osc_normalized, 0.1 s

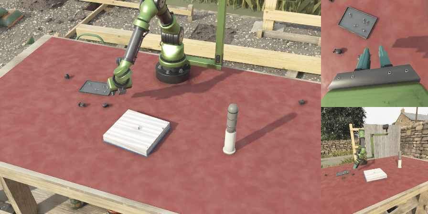R 304 -146 68, -46 -41 -79, -66 75 -1, 28. Camera 1655 613 1116, -74 -31 -60, -37 93 -2

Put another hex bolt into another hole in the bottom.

[-0.074, -0.102, -0.023, -0.095, 0.066, 0.221, 0.40]
